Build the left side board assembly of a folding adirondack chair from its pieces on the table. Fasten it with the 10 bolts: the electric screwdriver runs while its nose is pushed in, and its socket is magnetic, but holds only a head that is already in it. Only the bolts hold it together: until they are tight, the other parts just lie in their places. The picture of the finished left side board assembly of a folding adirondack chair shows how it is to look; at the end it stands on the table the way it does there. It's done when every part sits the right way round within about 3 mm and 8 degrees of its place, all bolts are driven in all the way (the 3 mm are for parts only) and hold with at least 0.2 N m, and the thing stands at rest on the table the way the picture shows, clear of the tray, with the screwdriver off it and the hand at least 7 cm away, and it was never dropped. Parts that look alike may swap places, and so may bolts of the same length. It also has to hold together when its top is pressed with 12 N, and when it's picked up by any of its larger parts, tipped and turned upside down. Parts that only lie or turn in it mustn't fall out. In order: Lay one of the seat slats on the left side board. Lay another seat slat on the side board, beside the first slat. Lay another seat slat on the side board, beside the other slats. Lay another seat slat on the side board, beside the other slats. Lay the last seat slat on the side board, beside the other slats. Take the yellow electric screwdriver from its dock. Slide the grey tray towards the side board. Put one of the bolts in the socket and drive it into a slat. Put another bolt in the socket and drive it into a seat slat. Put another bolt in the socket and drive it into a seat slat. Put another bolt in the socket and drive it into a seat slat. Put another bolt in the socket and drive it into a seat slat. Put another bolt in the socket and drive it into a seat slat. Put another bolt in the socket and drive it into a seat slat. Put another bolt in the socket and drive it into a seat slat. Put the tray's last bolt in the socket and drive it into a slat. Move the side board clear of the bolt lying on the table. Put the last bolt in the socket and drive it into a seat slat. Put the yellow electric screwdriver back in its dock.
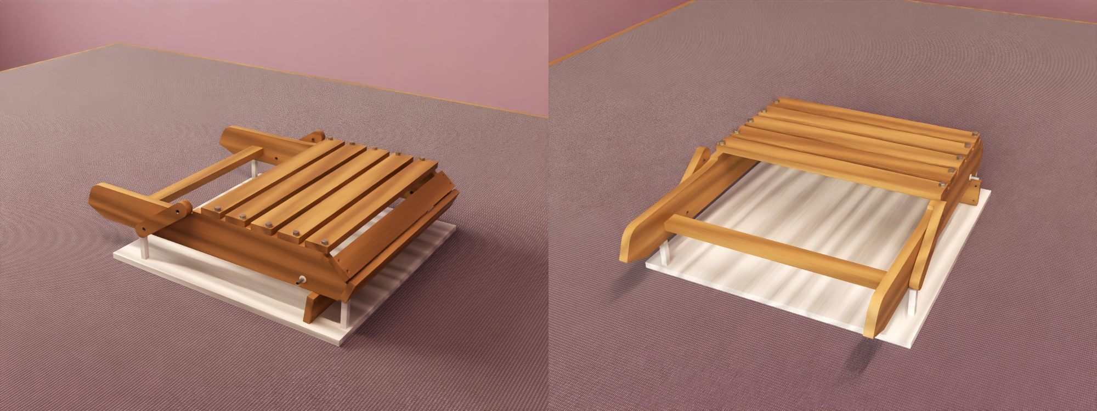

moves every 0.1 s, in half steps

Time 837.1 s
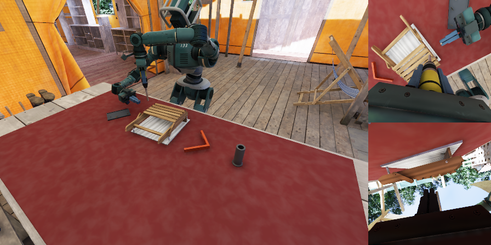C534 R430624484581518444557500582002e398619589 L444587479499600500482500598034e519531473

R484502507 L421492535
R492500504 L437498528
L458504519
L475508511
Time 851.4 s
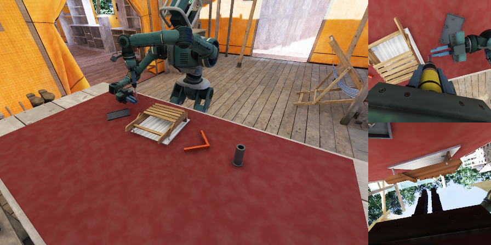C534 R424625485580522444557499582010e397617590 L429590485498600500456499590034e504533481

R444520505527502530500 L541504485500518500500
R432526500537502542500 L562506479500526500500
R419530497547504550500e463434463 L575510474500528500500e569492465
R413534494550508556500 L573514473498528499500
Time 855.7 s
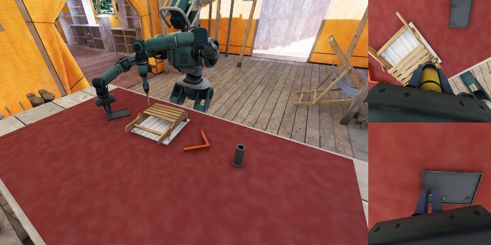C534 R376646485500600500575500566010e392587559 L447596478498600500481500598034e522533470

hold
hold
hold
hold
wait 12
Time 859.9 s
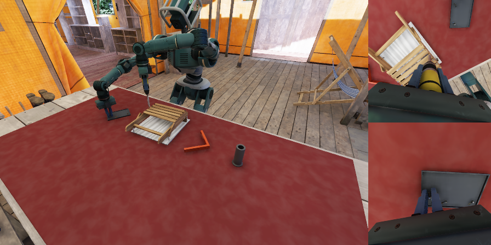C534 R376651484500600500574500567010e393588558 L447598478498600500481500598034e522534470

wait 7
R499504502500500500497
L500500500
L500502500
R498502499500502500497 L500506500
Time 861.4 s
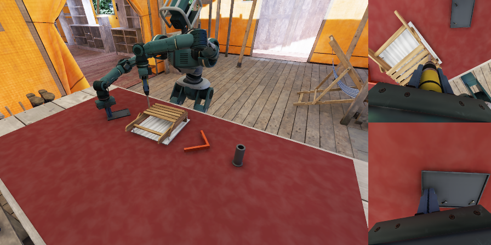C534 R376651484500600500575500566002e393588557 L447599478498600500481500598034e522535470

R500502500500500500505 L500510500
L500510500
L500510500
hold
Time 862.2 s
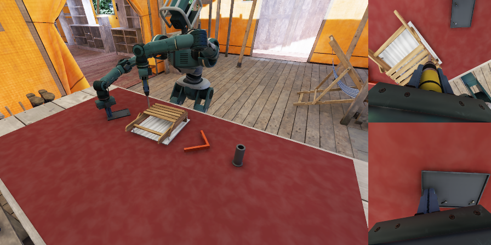C534 R376651484500600500575500566002e393588557 L447600478498600500481500598034e522535470

hold
hold
hold
hold
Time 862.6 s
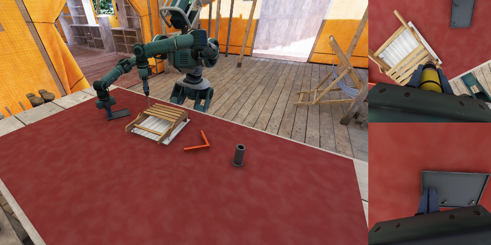C534 R376651484500600500575500566002e393588557 L447600478498600500481500598034e522535470

hold
hold
hold
hold
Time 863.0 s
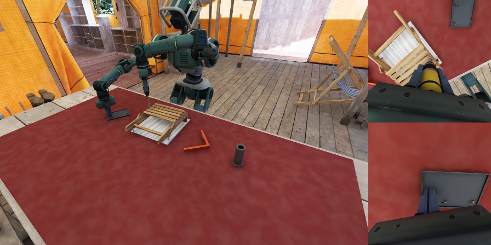C534 R376651484500600500575500566002e393588557 L447600478498600500481500598034e522535470

hold
hold
hold
hold
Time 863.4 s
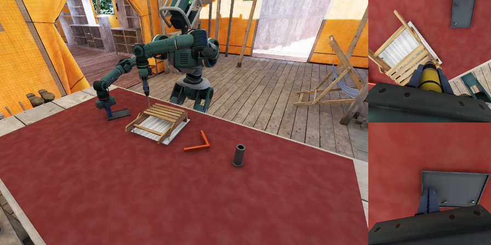C534 R376651484500600500575500566002e393588557 L447600478498600500481500598034e522536470

hold
hold
hold
hold
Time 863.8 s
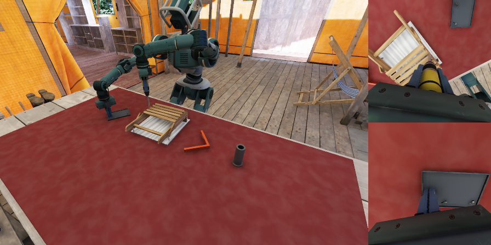C534 R376651484500600500575500566002e393588557 L447600478498600500481500598034e522536469

hold
hold
hold
hold
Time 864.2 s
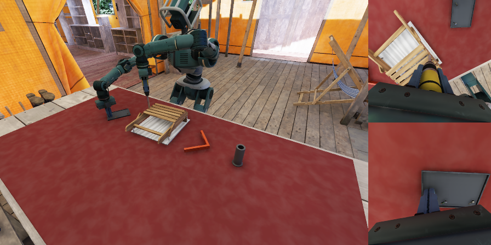C534 R376651484500600500575500566002e393588557 L447600478498600500481500598034e522536469

hold
hold
R500498500
R500492500 L500508500
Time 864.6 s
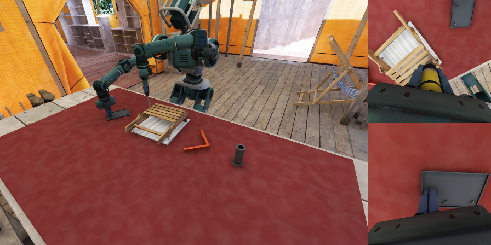C534 R376651484500600500575500566002e393588558 L447600478498600500481500598034e522536469

R501478498498498499500
R511464496498498496500 L500508500
R528458492492498488500 L500508500
R549458486486496480500
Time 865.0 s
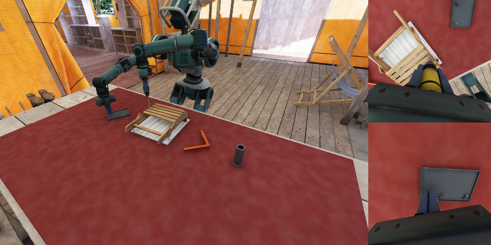C534 R379644483504600497574499567002e392587559 L447600478498600500481500598034e522536469

R572464480479492469500 L500508500
R597468472471490460500 L500510500
R610470470466488453500
R615466469462488452500
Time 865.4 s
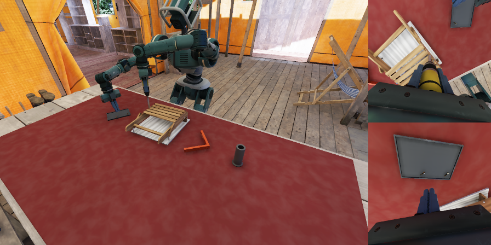C534 R398637478530593479568494573002e390591564 L447600478498600500481500598034e522536469

R614464471462490452500
R611464471461490454500 L500510500
R610466473461490454500
R611464474459492455500 L500510500
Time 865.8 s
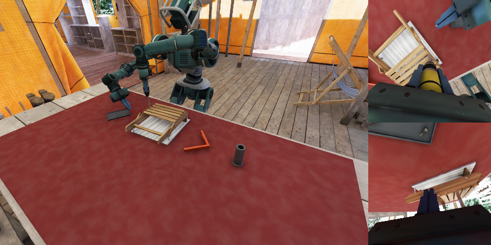C534 R421630472559570459561495579002e392601569 L447601478498600500481500598034e522536469

R604468476463494458500 L500510500
R592476476467496464500
R576492473475496474500 L500510500
R558506475486498486500e539534486 L500510500
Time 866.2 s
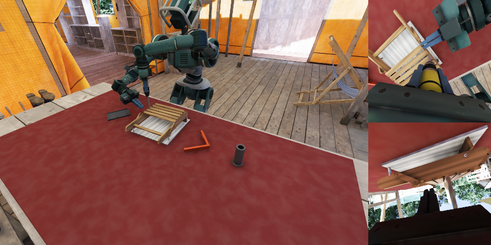C534 R440624466575541448557499582002e400612570 L447601478498600500481500598034e522536469

R538518480492500494500
R523524485497500497500
R511524491
R504520495
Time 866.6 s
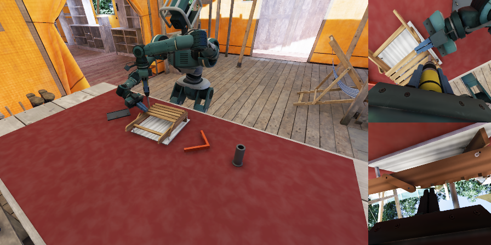C534 R446628463577537447557500582002e405616567 L447601478498600500481500598034e522536469

R498514499
R497512500
hold
hold
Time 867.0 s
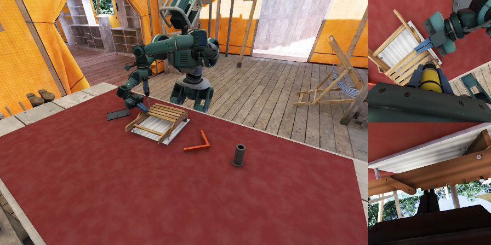C534 R446629463577536447556500583002e405616567 L447601478498600500480500598034e522536469

hold
hold
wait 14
L500504500
L500498500
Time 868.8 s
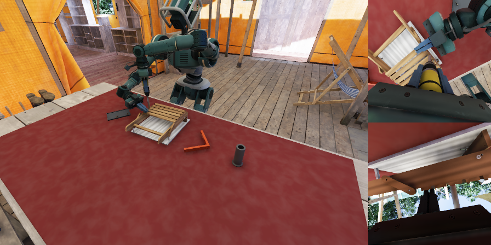C534 R446629463577536447556500583002e405616567 L447601478498600500481500598034e522536469

L500496500
L498494499
R497512500 L498490499
L498484499
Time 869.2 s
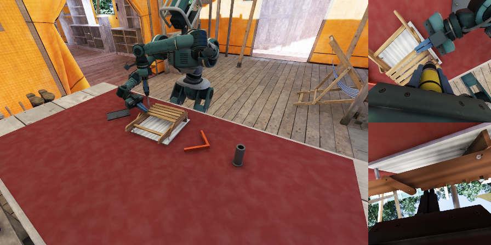C534 R446629463577536447556500583002e405616567 L447599478498600500481499598034e522536469

L500482500
L498484499
R497510500 L494482500
R497506500 L489476504
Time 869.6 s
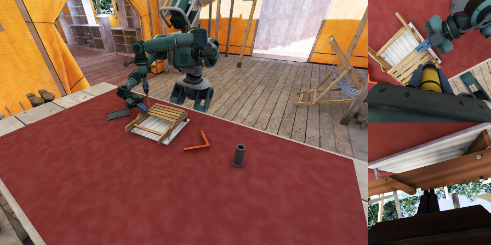C534 R446629463577536447556500583002e405616567 L446596478498600500481500598034e522534470

R493498505 L481472507
R488488511500500500500 L471468512
R478482523497500495500 L463470516
R469480537493500489500 L458474519
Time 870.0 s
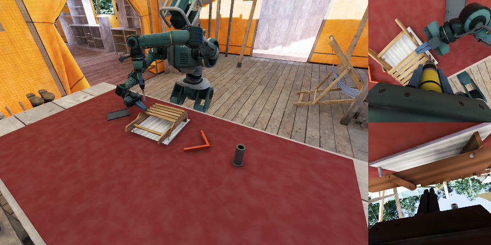C534 R443626466577534447557500582002e403616570 L440590481498600500481500598034e517532473

R455486553490500484500 L456478521
R444492566487500481500 L456478521
R443498564489500482500 L462482517
R452500556490500487500 L468488512
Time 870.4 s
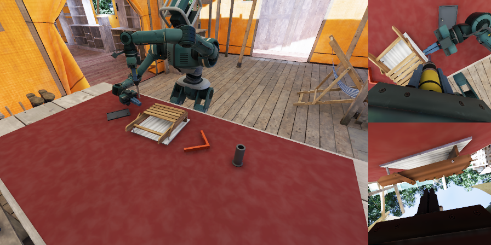C534 R432625479580520444557500582002e401619583 L432586485498600500481500598034e508532479

R465500541495500490500 L479500509
R477500527497500495500 L488506505
R486498514 L494508500
R494500508 L498506499
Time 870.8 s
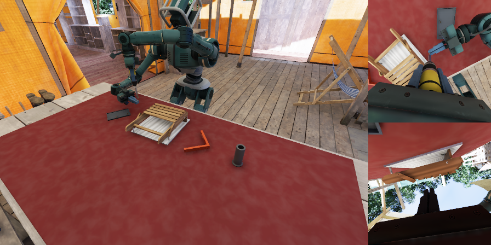C534 R428625484581516443557500582002e400620589 L429587485498600500481499598034e505533480

R496500505 L500504500
hold
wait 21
L500500500500502500500
L497502500500508500500
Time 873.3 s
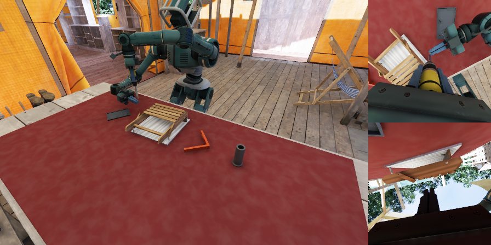C534 R427625485581516444557500582002e400620589 L429588486498600500482500598034e505533480

L494504500499512502500
L492504501500516503500
L491506498502514501500
L494506498500510500500
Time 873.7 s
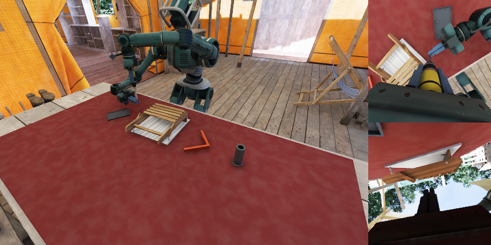C534 R427625485581516444557500582002e400620589 L428589485497600500491499600034e504535480

L498506499500504500500
hold
L500502500
hold
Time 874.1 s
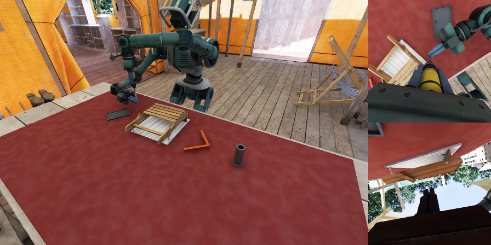C534 R427625485581516444557500582002e400620589 L427590485497600501493499600034e504536480

L499502502
L500500500
L500500497500498500500
L500498497500492500500e500492503
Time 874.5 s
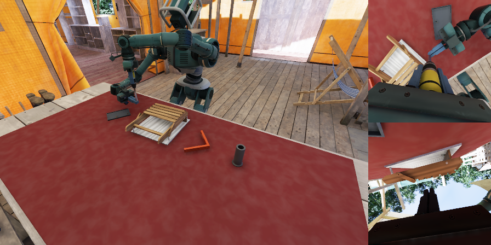C534 R427625485581517443557500582002e400620590 L427591485498600501493499600034e503536480

L501498498500486500500
L502498501499484502500
L502500504499484502500
L499498504500482500500
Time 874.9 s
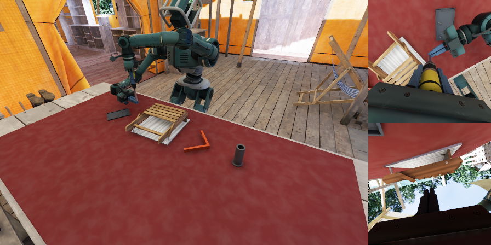C534 R427625485581516444557500582002e400620589 L427591485497600500482499598034e504535480

L497498503500482500500
L496498502500484500500
hold
L500498500502520501500
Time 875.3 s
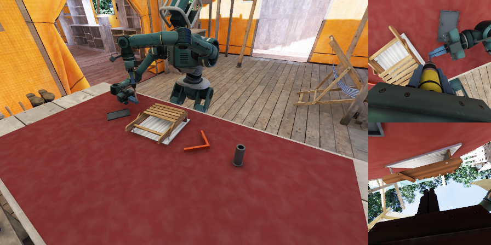C534 R427625485581516443557500582001e400620590 L427591486498600500472500596034e503534481

L501498498502540501500
L501498498502518501500
L500498500500484500500
L500496500500482500500
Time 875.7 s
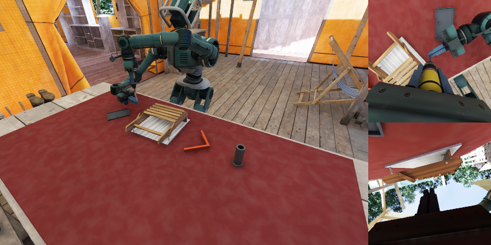C534 R427625485581516444557500582002e400620589 L427591485498600501482499598034e503535480

L500496500500498500500
hold
hold
hold
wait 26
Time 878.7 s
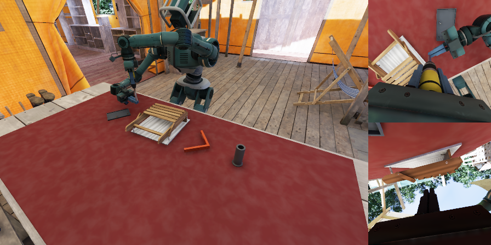C534 R427625485581516443557500582002e400620589 L427591485498600501481499598034e503535480

R500500500500500500514
R500500500500500500508
hold
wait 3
R499500502
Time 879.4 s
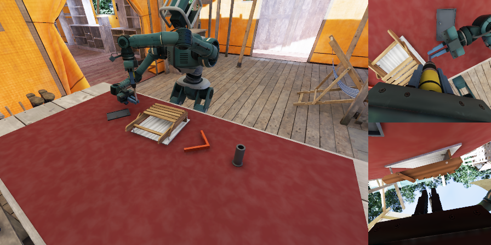C534 R427625485581516444557500582010e400620589 L427591485498600501481499598034e503535480

R495500503
R488502505496498507500e500502503 L505498497
R482504509490498518500 L515498492
R479508509481496531500 L531498485
